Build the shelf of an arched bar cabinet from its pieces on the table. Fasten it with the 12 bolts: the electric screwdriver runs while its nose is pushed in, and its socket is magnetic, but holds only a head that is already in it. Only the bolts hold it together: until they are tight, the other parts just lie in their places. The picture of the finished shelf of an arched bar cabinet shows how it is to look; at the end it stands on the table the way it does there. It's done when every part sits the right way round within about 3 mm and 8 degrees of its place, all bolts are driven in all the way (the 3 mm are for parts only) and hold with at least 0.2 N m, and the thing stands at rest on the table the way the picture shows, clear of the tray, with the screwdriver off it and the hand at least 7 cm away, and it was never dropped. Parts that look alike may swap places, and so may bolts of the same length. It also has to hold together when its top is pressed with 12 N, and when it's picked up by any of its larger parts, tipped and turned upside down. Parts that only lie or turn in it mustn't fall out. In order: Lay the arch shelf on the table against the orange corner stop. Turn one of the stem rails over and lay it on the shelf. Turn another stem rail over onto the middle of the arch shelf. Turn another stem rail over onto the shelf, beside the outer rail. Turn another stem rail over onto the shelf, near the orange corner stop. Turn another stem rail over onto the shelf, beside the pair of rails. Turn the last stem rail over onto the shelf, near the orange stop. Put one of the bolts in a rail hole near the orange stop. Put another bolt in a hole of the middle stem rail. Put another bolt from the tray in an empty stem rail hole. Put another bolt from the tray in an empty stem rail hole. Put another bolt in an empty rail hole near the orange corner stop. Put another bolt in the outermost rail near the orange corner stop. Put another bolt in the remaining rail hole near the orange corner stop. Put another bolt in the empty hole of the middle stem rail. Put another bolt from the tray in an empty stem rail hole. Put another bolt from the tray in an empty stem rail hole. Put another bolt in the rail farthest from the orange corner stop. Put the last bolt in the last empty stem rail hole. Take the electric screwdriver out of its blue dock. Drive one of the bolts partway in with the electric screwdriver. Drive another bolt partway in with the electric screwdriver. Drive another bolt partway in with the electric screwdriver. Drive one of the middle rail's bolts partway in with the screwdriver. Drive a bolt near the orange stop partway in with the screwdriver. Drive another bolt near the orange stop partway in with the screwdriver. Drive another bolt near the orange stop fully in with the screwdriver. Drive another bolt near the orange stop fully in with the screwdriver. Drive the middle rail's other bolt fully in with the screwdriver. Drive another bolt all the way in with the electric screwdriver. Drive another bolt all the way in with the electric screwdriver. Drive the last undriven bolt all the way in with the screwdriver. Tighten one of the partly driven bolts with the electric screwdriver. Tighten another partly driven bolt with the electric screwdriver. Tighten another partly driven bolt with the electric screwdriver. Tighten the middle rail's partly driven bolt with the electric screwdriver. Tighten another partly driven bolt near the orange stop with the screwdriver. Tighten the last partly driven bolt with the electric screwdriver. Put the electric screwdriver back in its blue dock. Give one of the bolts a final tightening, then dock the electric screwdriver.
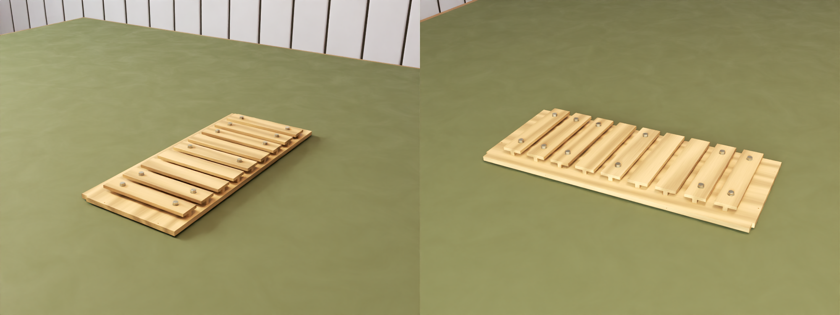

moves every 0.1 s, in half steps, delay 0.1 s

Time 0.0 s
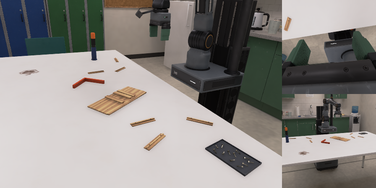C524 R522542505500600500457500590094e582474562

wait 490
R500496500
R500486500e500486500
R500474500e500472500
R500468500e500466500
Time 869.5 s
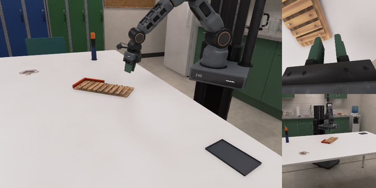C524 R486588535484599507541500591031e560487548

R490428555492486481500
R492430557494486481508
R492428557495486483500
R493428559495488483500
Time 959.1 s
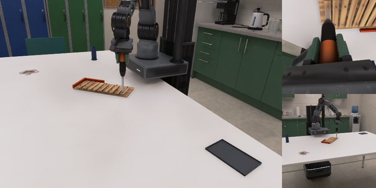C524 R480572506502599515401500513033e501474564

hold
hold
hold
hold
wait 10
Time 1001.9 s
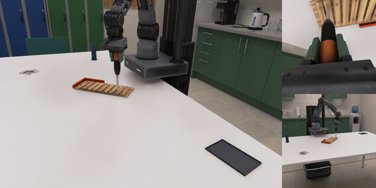C524 R473571507505599515404500529033e499474564

R500500500
R500500500
R500500500
R500500500
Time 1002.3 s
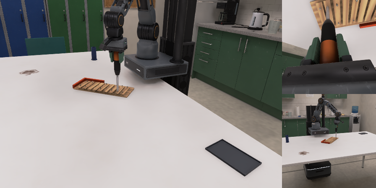C524 R473571507505599515404500529033e499475564

R500500500
hold
hold
hold
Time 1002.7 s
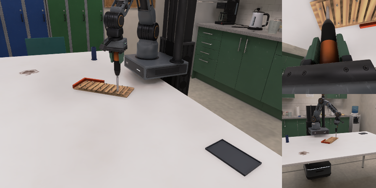C524 R473572507505599515404500529033e499475564

hold
hold
hold
hold
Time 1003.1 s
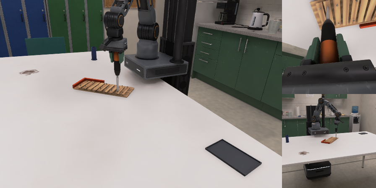C524 R473572507505599515404500529033e499475564

hold
hold
hold
hold
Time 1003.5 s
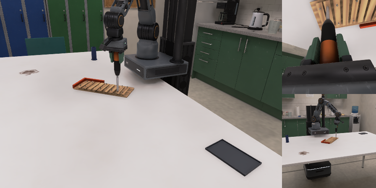C524 R473572507505599515404500529033e499475564

hold
hold
hold
hold
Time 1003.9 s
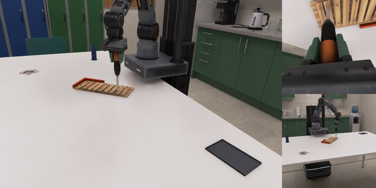C524 R473572507505599515404500529033e499475564

hold
hold
hold
hold
hold
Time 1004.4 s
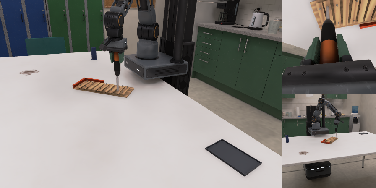C524 R473572507505599515404500529033e499475564

R500500500
hold
R500500500
R500498500
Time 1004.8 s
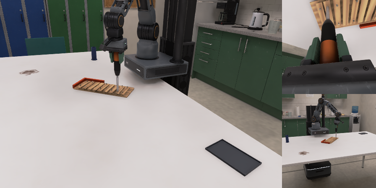C524 R473572507505599515404500529033e498475564

hold
hold
hold
hold
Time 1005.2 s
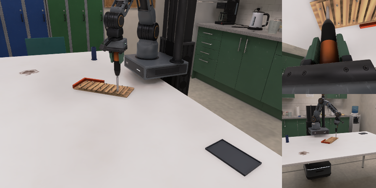C524 R473572507505599515404500529033e498475564

hold
hold
hold
hold
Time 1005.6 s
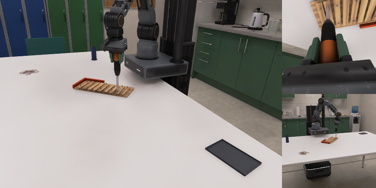C524 R473572507505599515404500529033e498475564

hold
hold
hold
hold
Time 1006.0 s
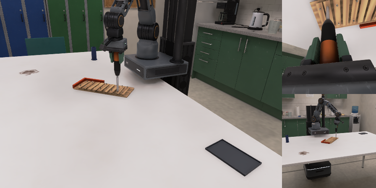C524 R473572507505599515404500529033e498475564

hold
hold
hold
hold
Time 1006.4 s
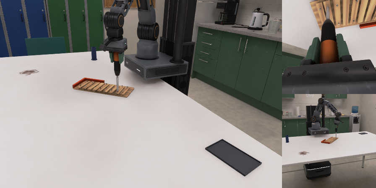C524 R473572507505599515404500529033e498475564

hold
hold
hold
hold
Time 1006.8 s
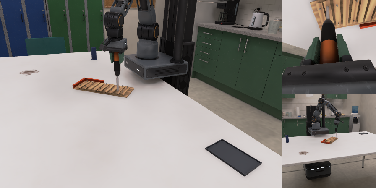C524 R473572507505599515404500529033e498475564

R499498502
R497498503
R496498501
hold
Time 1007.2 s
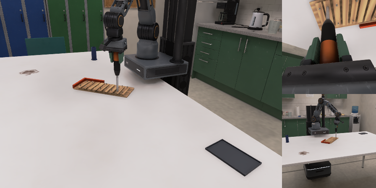C524 R472572508505599515404500529033e498475564

hold
hold
hold
R502498499
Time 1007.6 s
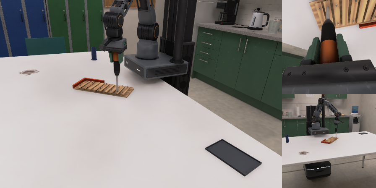C524 R472572507505599515404500529033e498475564

hold
R501498502
hold
hold
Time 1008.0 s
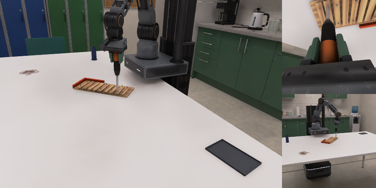C524 R473572508505599515404500529033e498475564

R498498501
hold
hold
R499498498
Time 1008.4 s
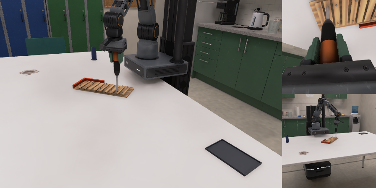C524 R472572508505599515404501529033e498475564

hold
hold
R501500502
hold
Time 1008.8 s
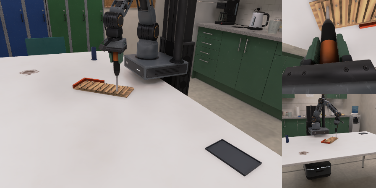C524 R472572508505599515404500529033e498475564

R500500500
R500502500
hold
R500498500
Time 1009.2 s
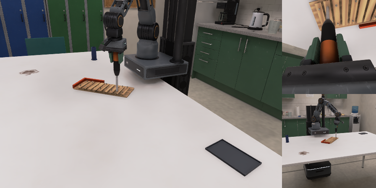C524 R472572508505599515404500529033e498475564

hold
hold
hold
hold
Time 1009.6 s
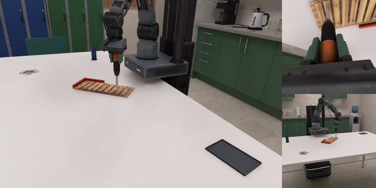C524 R472572508505599515404500529033e498475564

hold
hold
hold
hold
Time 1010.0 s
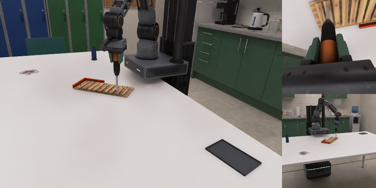C524 R472572508505599515404500529033e498475564

hold
hold
hold
hold
